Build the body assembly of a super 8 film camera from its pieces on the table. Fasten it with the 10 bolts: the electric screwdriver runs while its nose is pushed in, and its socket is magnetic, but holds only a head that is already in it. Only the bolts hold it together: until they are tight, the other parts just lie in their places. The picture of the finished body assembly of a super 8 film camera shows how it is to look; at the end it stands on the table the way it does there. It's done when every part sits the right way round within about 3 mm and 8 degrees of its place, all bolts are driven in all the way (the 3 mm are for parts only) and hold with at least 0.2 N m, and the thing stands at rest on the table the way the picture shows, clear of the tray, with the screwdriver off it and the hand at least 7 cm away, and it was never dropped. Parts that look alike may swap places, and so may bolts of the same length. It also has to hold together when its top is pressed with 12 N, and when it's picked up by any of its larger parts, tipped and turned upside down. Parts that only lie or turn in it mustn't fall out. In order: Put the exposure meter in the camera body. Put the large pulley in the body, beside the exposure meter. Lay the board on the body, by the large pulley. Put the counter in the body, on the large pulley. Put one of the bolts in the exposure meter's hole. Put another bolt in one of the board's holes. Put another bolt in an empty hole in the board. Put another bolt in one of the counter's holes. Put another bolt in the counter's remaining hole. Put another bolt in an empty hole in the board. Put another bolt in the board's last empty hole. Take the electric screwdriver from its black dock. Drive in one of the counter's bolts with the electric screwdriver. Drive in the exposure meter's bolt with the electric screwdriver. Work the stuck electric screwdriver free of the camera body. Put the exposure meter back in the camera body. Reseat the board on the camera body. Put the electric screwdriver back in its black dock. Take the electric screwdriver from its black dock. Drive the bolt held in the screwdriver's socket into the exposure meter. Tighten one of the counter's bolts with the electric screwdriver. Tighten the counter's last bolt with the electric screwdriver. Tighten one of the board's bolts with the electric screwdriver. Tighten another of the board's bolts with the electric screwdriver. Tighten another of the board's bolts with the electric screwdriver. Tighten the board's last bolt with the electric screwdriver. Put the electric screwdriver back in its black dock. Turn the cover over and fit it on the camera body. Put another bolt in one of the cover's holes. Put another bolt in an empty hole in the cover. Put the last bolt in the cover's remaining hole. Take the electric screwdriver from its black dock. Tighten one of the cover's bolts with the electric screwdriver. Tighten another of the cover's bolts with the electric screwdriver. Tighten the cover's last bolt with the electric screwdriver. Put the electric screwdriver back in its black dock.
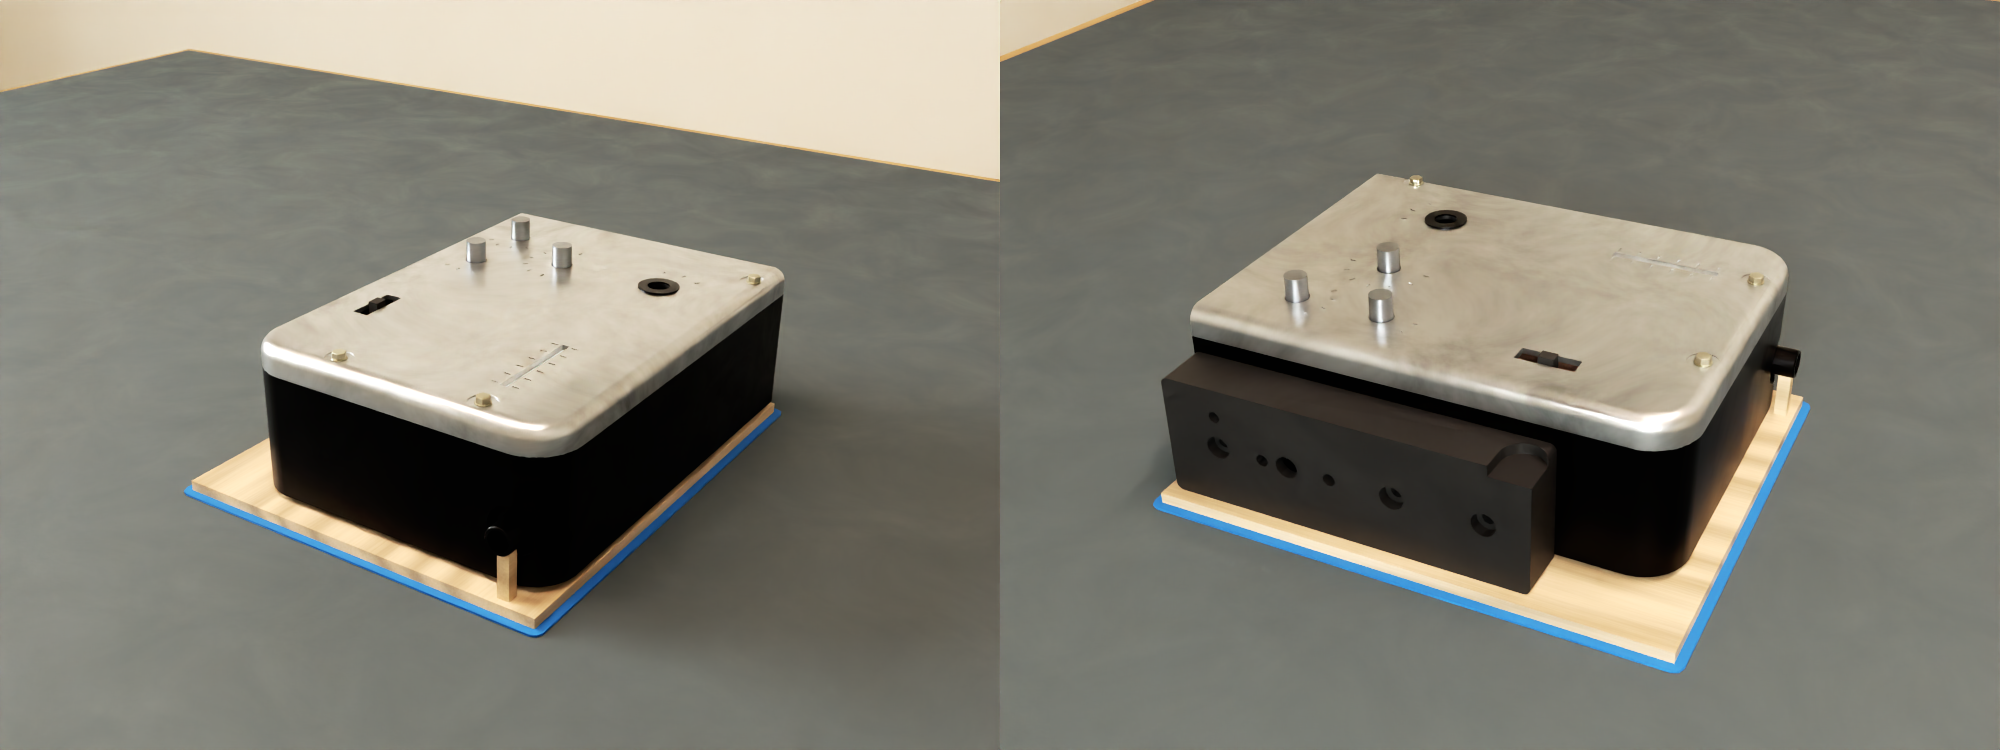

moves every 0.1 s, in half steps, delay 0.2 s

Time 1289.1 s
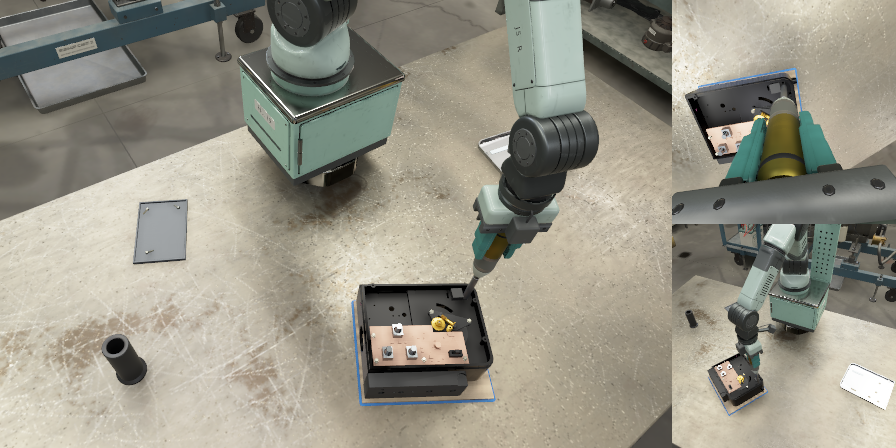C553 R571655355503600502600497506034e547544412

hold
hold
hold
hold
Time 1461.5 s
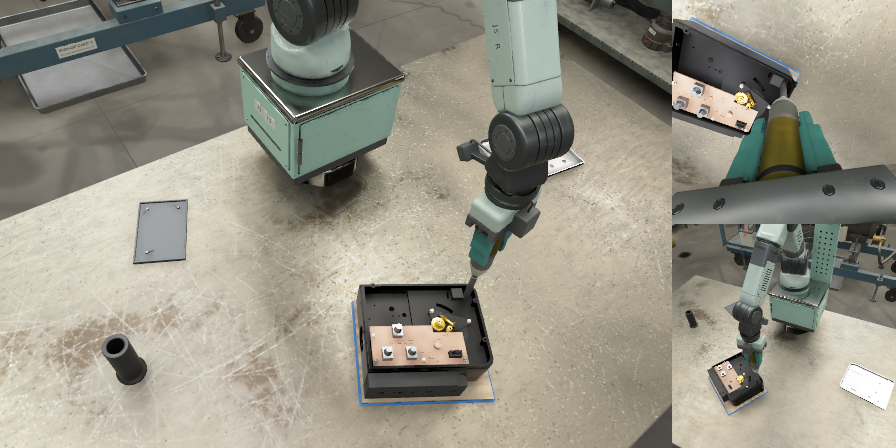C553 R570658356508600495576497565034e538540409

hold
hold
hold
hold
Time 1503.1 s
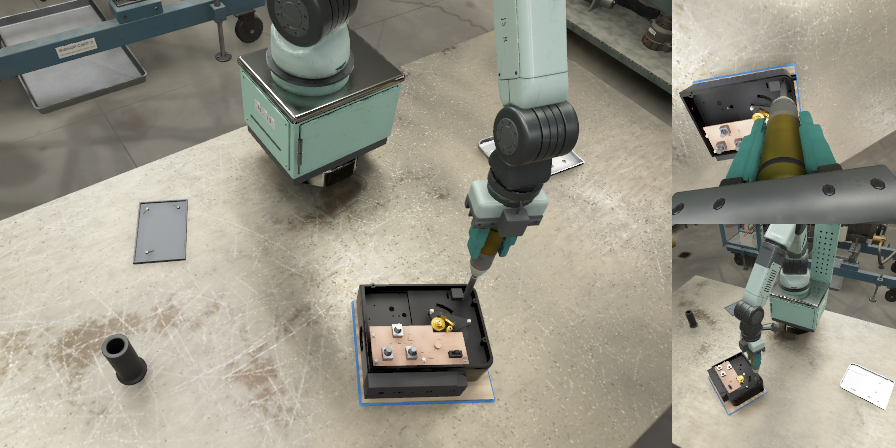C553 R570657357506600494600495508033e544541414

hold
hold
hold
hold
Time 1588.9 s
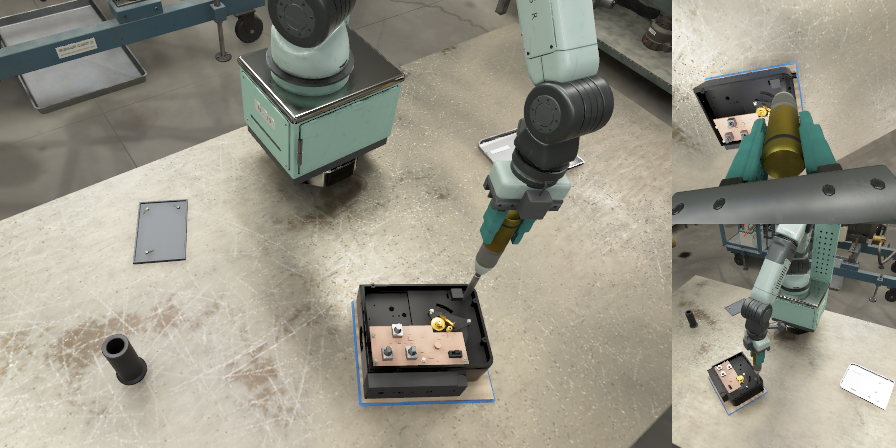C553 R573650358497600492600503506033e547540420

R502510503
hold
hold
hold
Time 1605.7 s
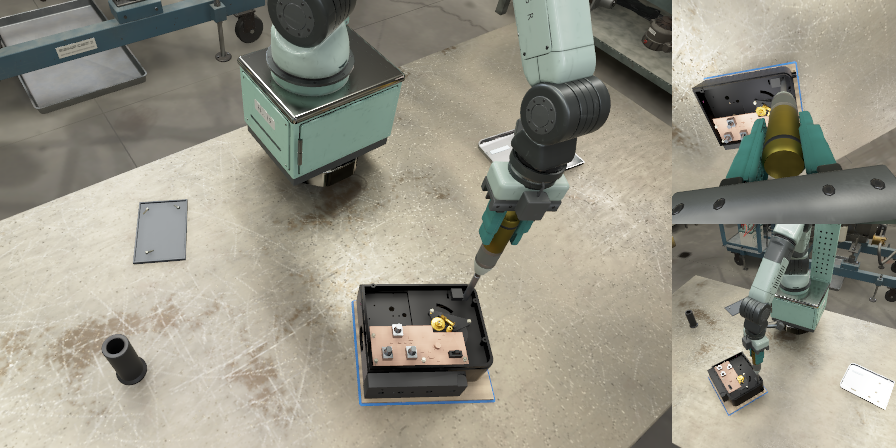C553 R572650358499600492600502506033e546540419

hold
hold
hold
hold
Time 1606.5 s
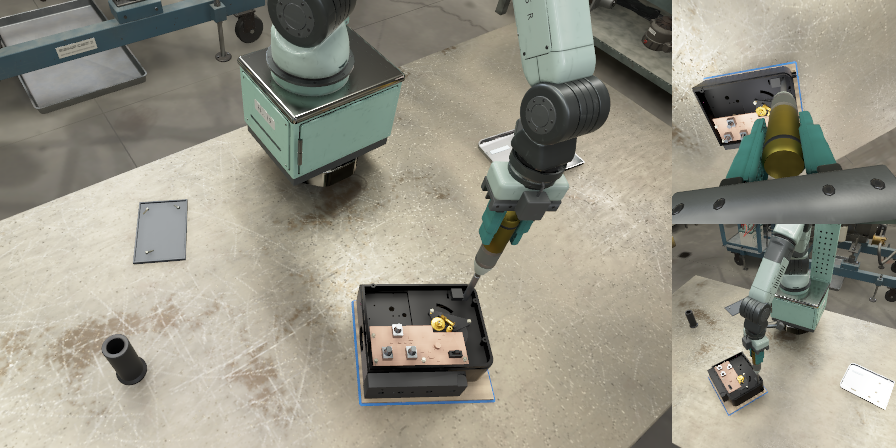C553 R572650358499600492600502506033e546540419

R497500499
hold
hold
hold
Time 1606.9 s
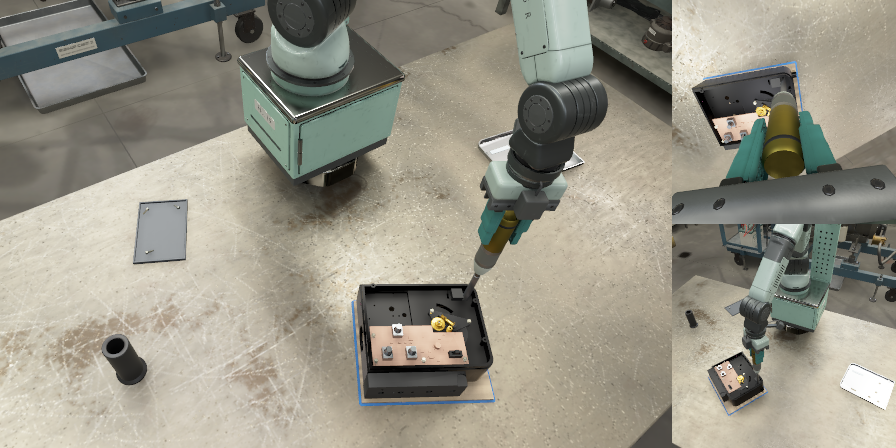C553 R572650358499600492600501506033e545539419

hold
hold
hold
hold
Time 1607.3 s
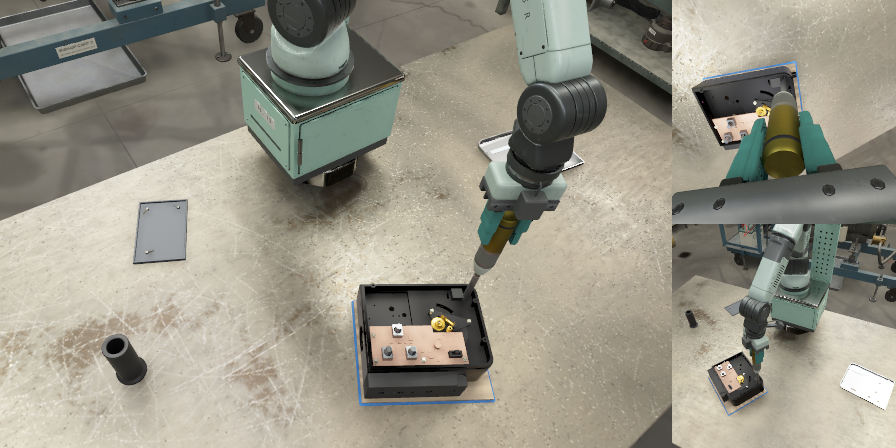C553 R572650358500600492600501506033e545539419

hold
hold
hold
hold
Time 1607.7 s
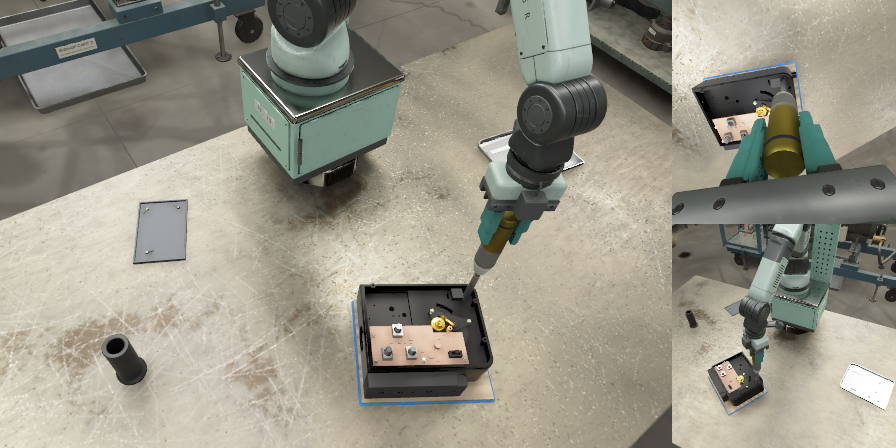C553 R572650358499600492600501506033e545539419

hold
hold
hold
hold
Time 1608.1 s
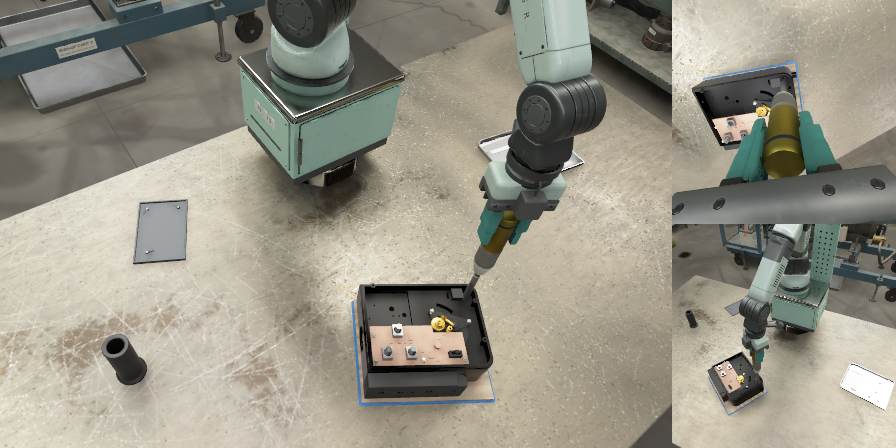C553 R572650358500600492600501506033e545539419

hold
hold
hold
hold
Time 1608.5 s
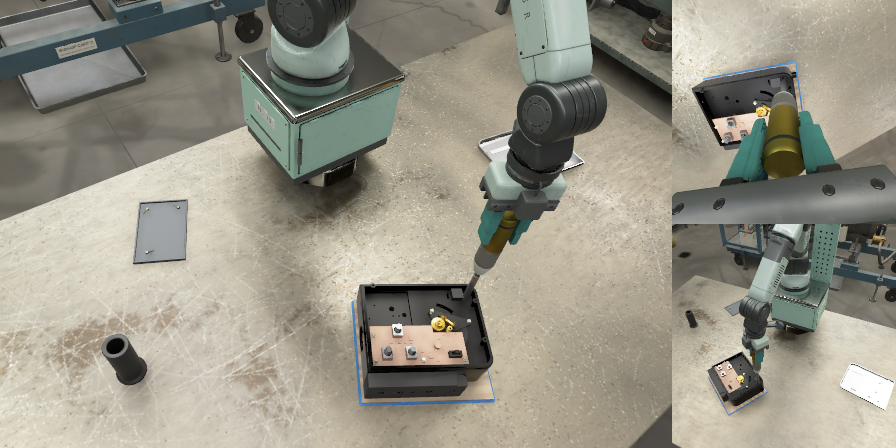C553 R572650358500600492600501506033e545539419

hold
hold
hold
hold
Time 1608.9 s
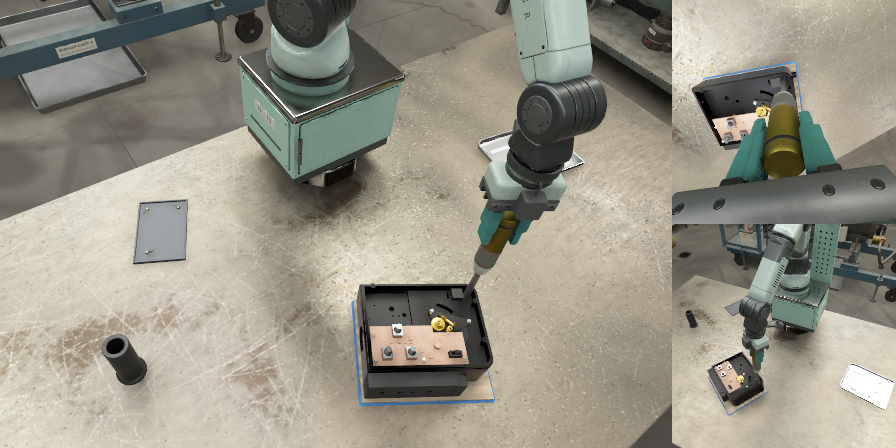C553 R572650358500600492600501506033e545539419

hold
hold
hold
hold
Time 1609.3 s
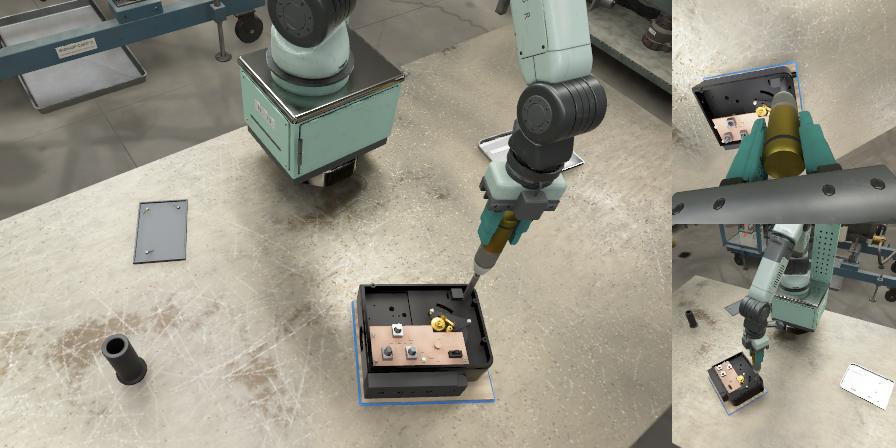C553 R572650358500600492600501506033e545539419

hold
hold
hold
hold
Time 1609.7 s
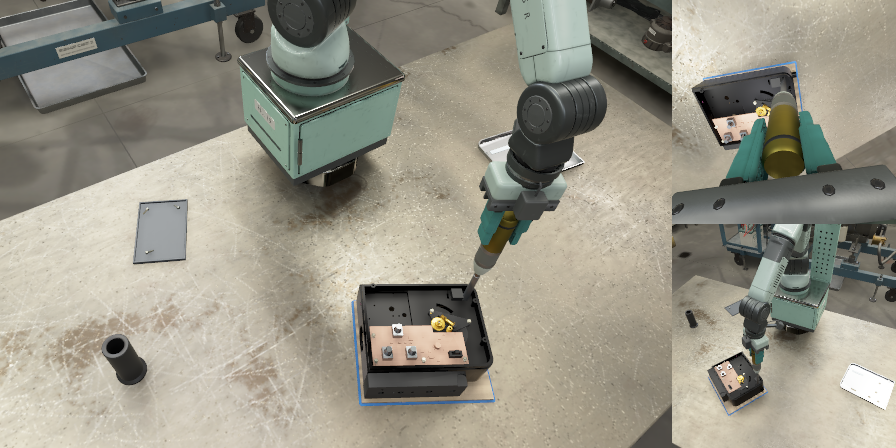C553 R572650358500600492600501506033e545539419

hold
hold
hold
hold
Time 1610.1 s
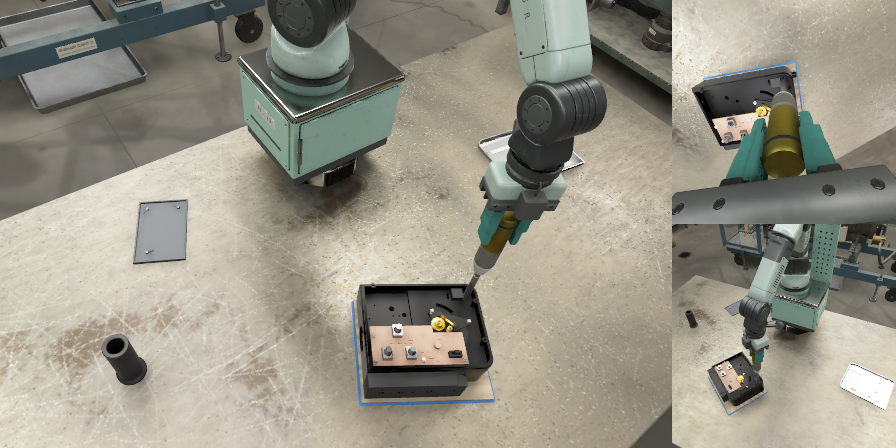C553 R572650358500600492600501506033e545539419

hold
hold
hold
hold
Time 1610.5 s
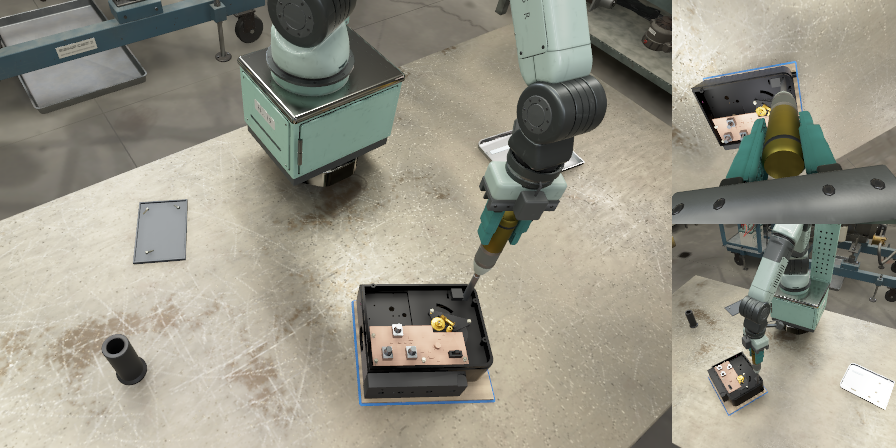C553 R572650358500600492600501506033e545539419

hold
hold
hold
hold
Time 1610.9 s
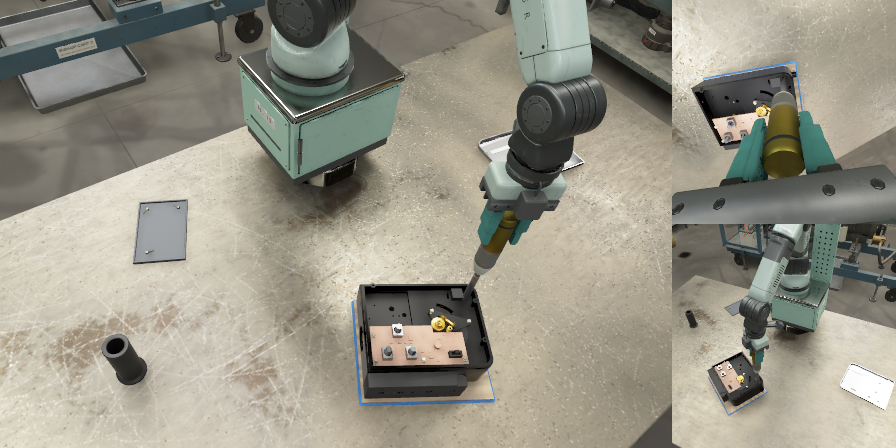C553 R572650358500600492600501506033e545539419

hold
hold
hold
hold
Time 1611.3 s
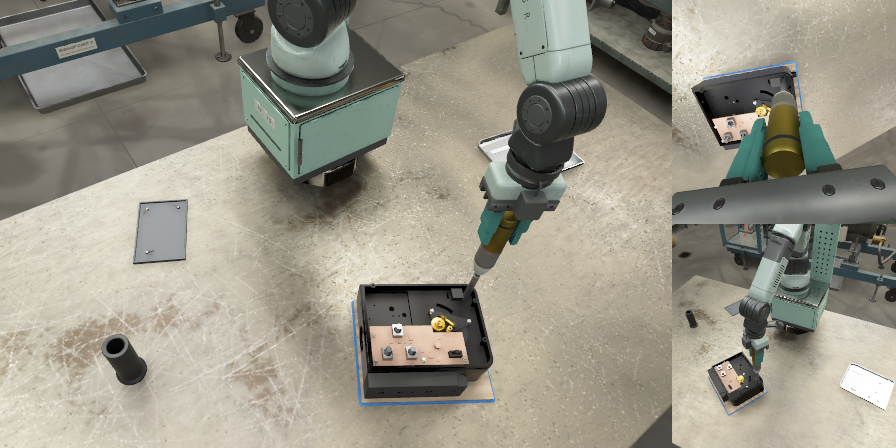C553 R572650358500600491600501506033e545539419

hold
hold
hold
hold
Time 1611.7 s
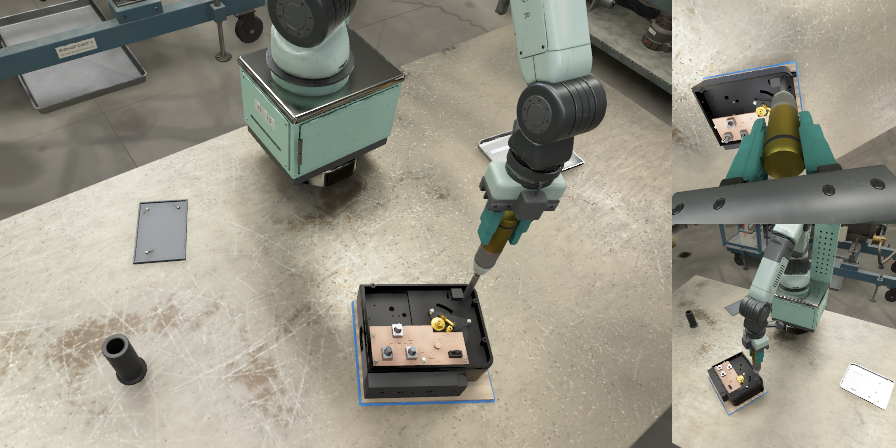C553 R572650358500600491600501506033e545539419

hold
hold
hold
hold
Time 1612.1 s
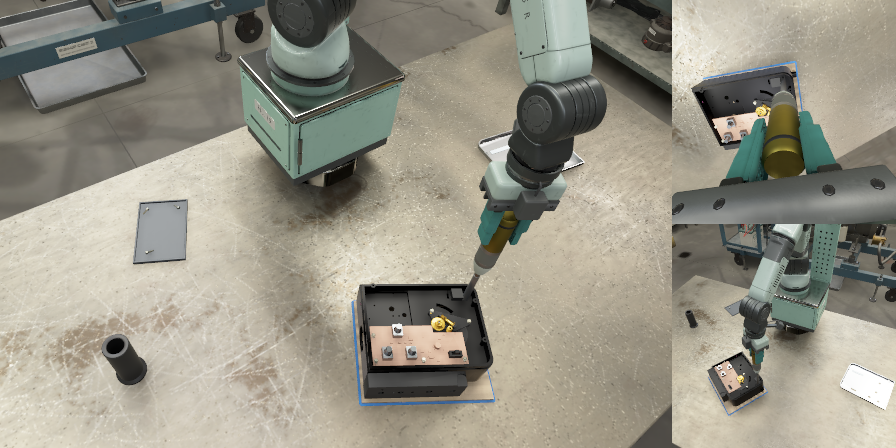C553 R572650358500600491600501506033e545539419

hold
R500500500500492500500
R500500500499478503500
R500500500499468503500
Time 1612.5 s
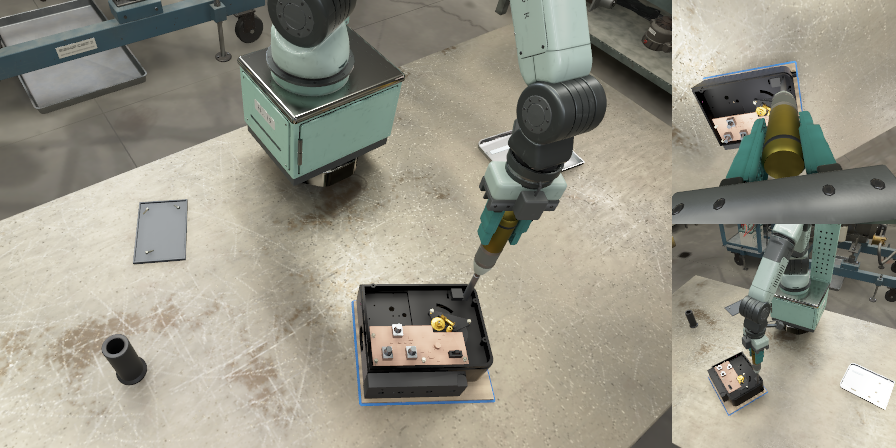C553 R572650358500600491600501507033e545539419

R500500500499466503500
R500500500499464503500
R500500500501464502500
R498500501501466502500
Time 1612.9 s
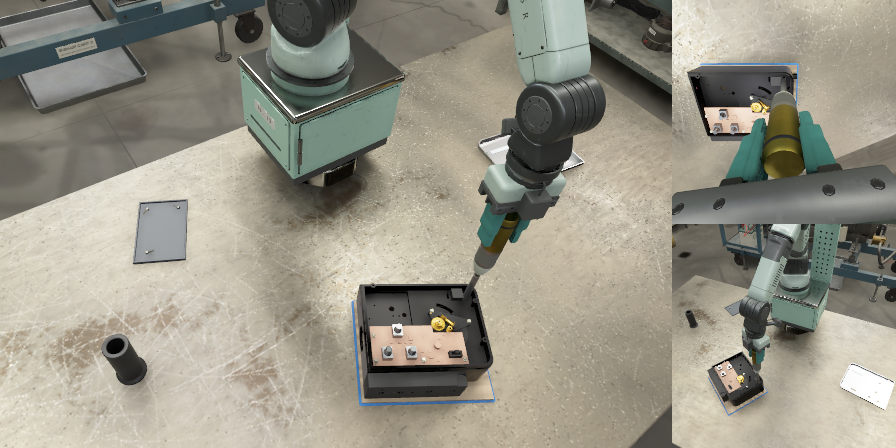C553 R572650358500600491597502526033e543539418

R500500500499466503500
R500500500499464503500
R500500500501464502500
R500500500501464502500
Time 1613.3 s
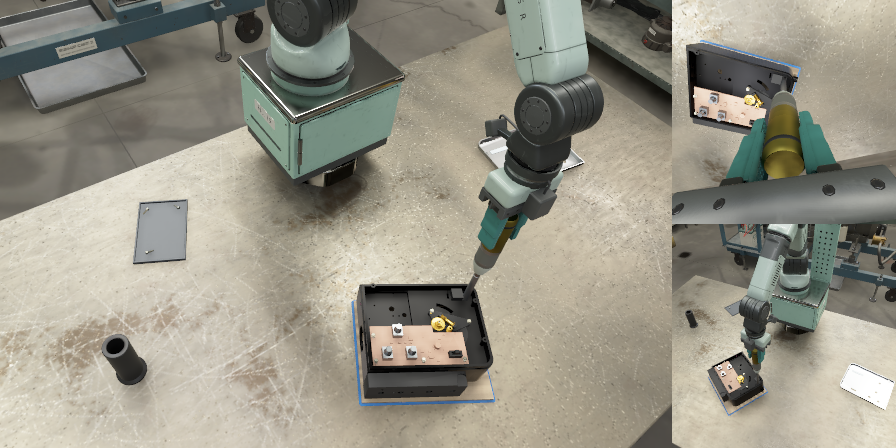C553 R572650358501600491586504550033e541538416

R500500500501464502500
R500500500501464502500e496500498
R501500502499466503500
R501500502499466503500
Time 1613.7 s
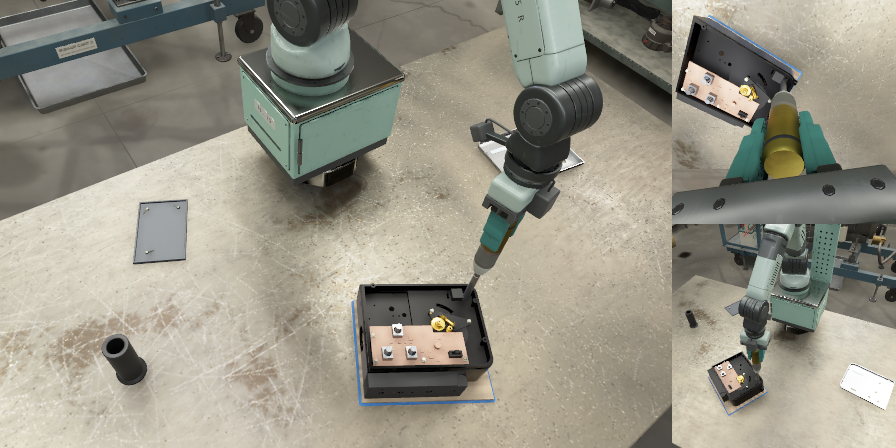C553 R572650358502600492569504572033e538538414

R500500500501464502500
R500500500501464502500
R500500500501464502500
R500500500501464502500
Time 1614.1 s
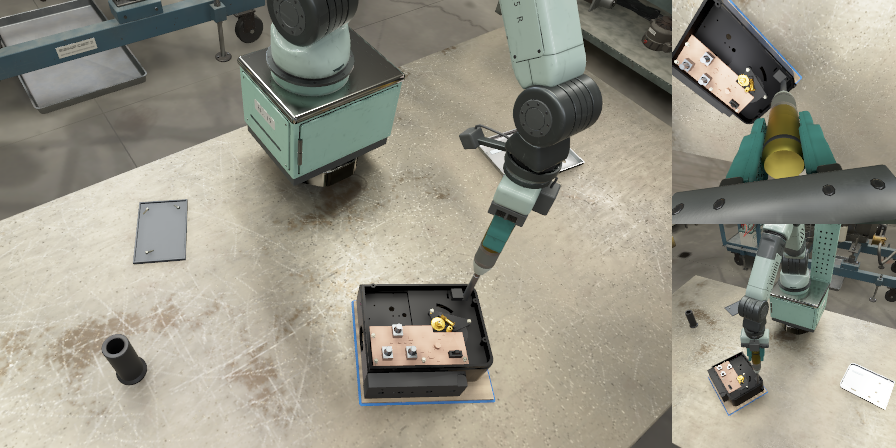C553 R572650358502600493548506587033e538538414

R500500500501466502500
R500500500501474502500
hold
R500500500500496500500
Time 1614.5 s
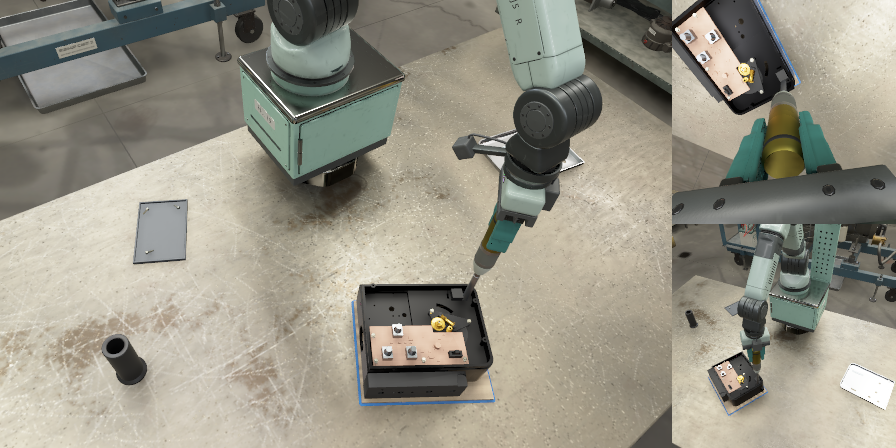C553 R572650358502600493523506597033e536537412

hold
hold
hold
hold
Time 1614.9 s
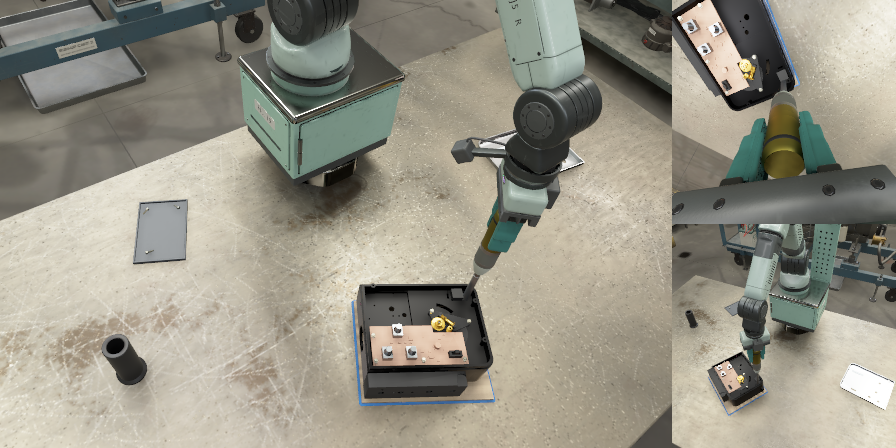C553 R572650358502600494517506598033e535537411

hold
hold
hold
hold
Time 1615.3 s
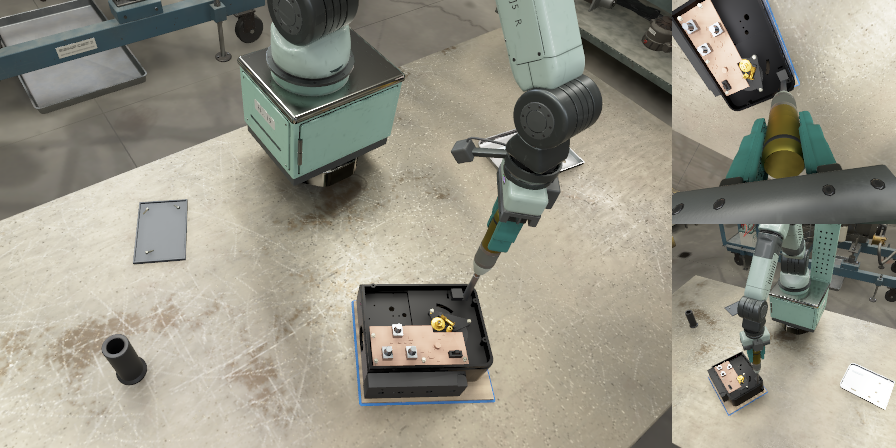C553 R572650358502600494517506598033e535537411

hold
hold
hold
hold
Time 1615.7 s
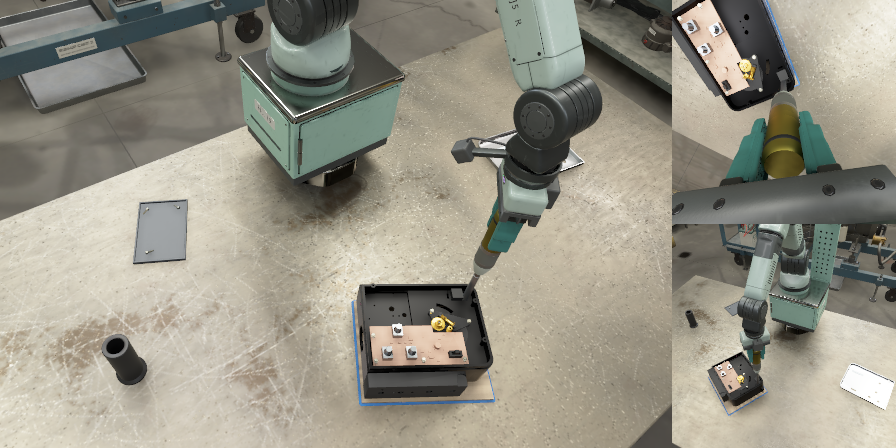C553 R572650358502600494517506598033e535538411

hold
hold
hold
hold
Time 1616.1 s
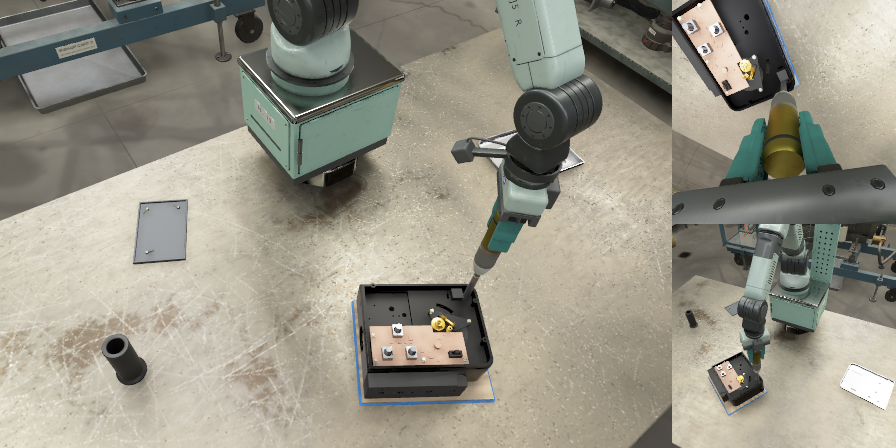C553 R572650358502600494517506598033e535538411

hold
hold
hold
R500500500501500502500
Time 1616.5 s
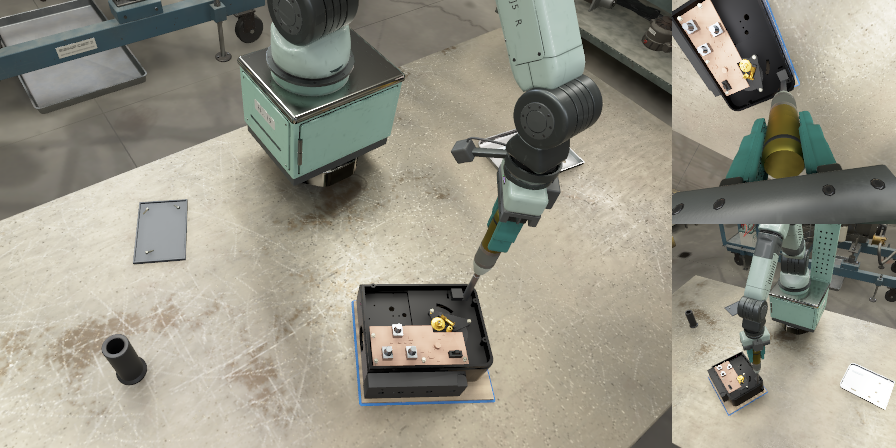C553 R572650358502600494517506598033e535537411

hold
hold
hold
hold
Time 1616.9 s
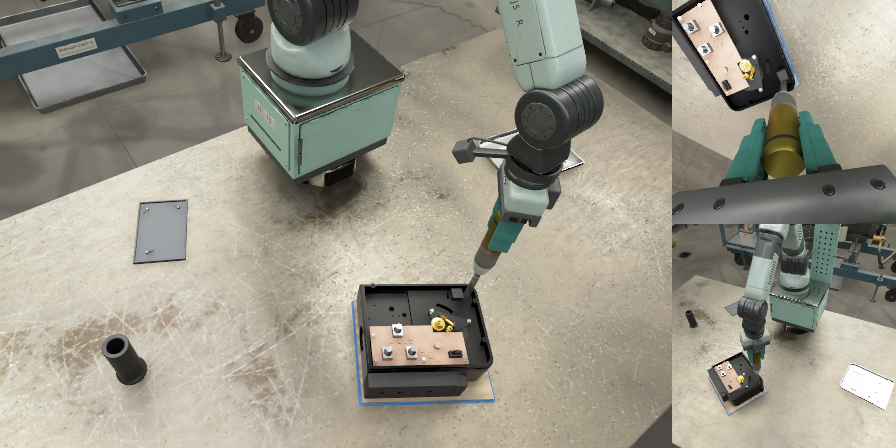C553 R572650358502600494517506598033e535538411

hold
hold
hold
hold
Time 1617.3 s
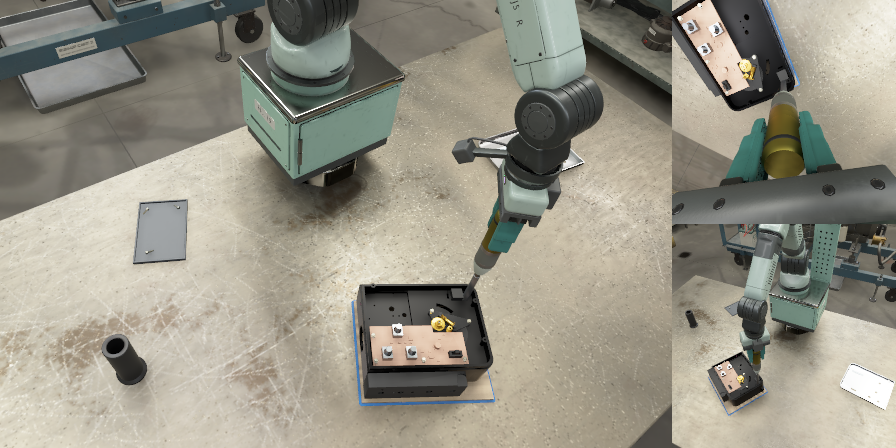C553 R572650358502600494517506598033e535538411

hold
hold
R500500500500500500500
R498500501
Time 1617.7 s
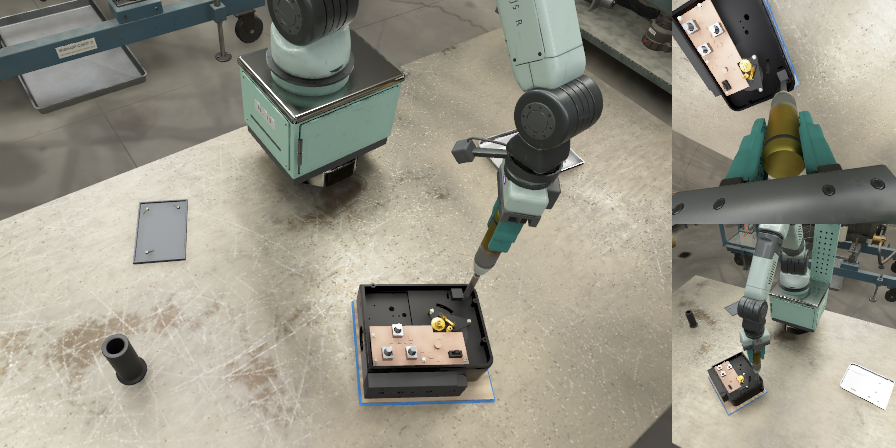C553 R572650358502600494517506598033e535538411

hold
R498500501499502498500
hold
R500500500498500501500
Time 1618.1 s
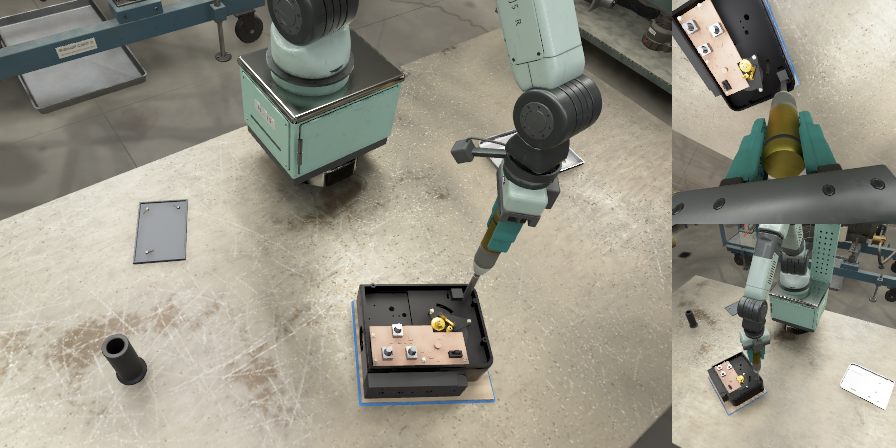C553 R572650358503600494517506598033e535537411

hold
hold
hold
hold
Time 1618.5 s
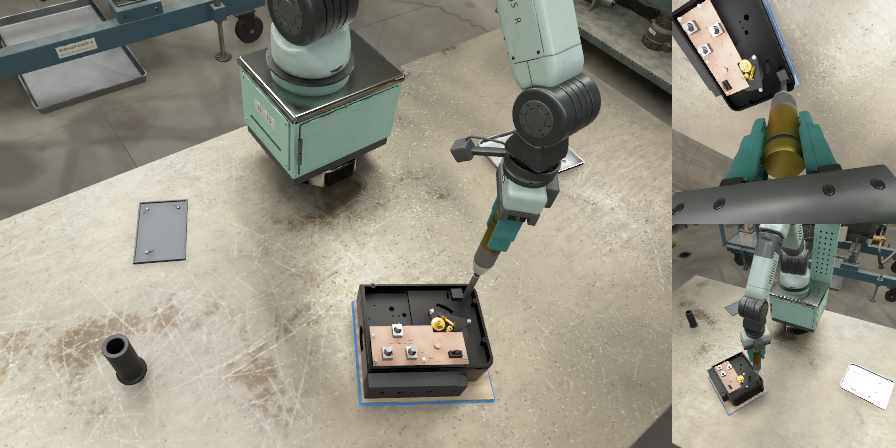C553 R572650358503600493518506598033e535537412

hold
hold
hold
hold
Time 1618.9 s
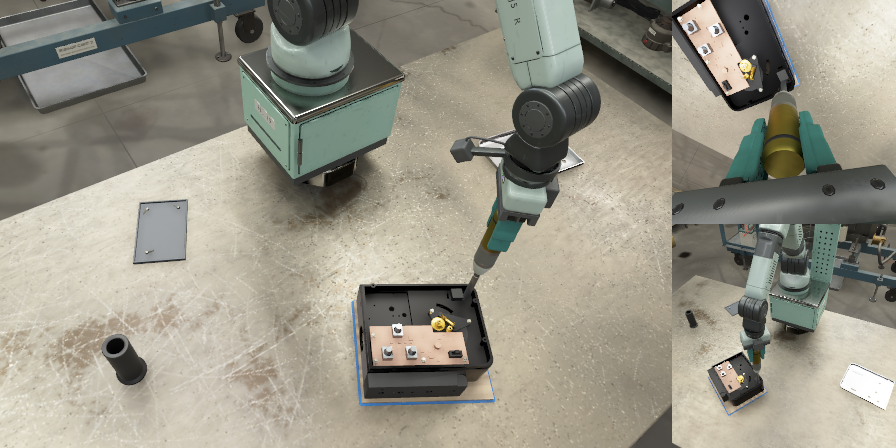C553 R572650358503600493518506598033e535537412

hold
hold
hold
hold
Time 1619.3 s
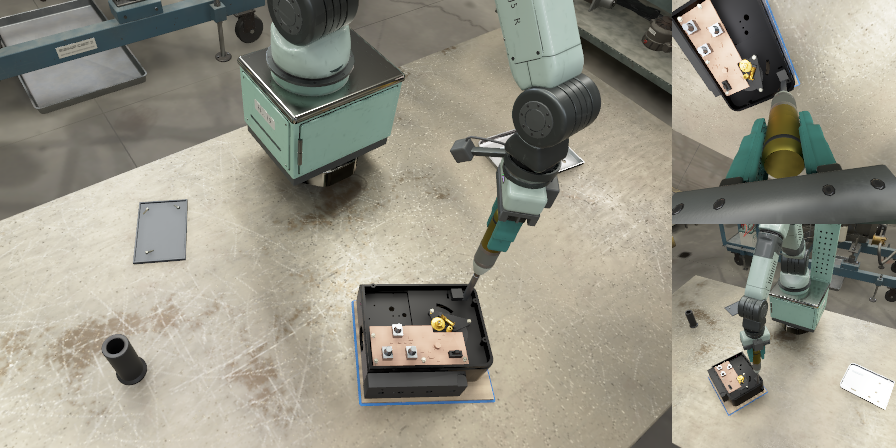C553 R572650358503600493518506598033e535537412

hold
hold
hold
hold
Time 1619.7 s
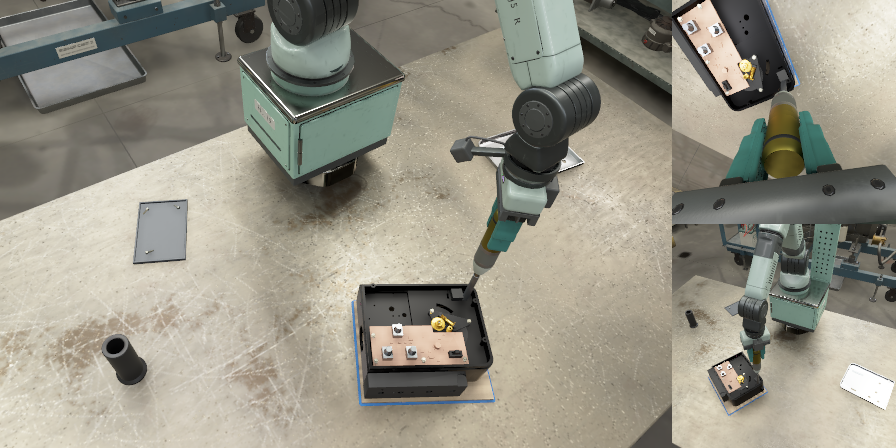C553 R572650358503600493518506598033e535537412

hold
hold
hold
hold
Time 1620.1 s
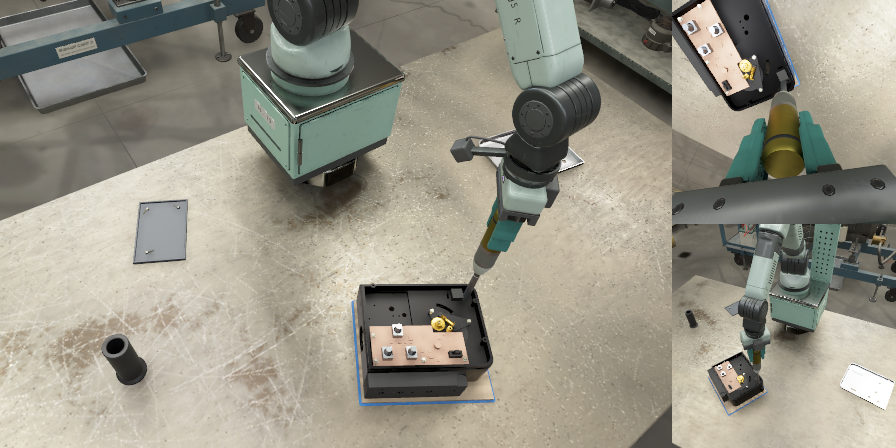C553 R572650358503600493518506598033e535537412

hold
hold
hold
hold
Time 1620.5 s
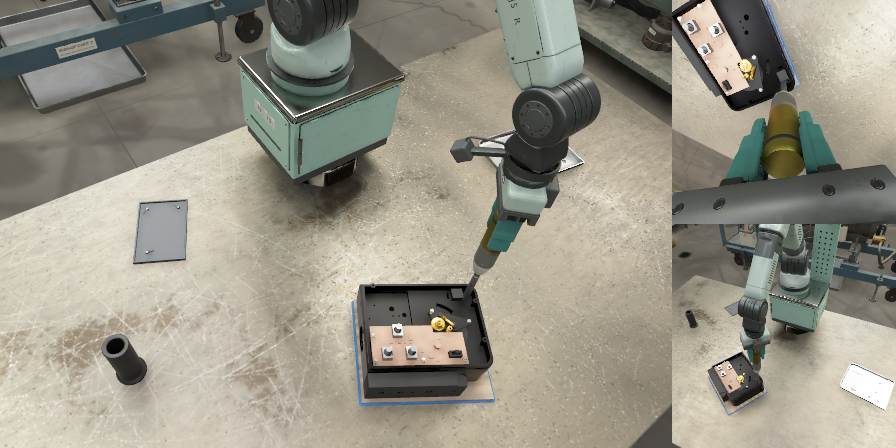C553 R572650358503600493518506598033e535537412

hold
hold
R500502500
hold
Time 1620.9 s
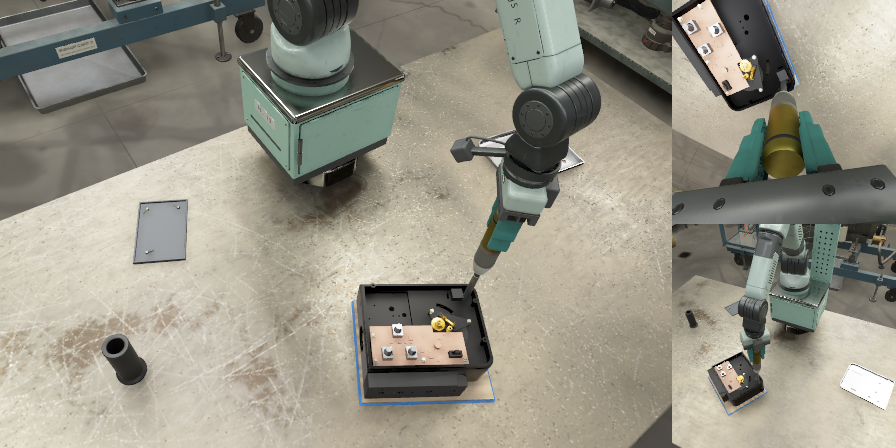C553 R572650358503600493518506598033e535537412

hold
hold
hold
hold
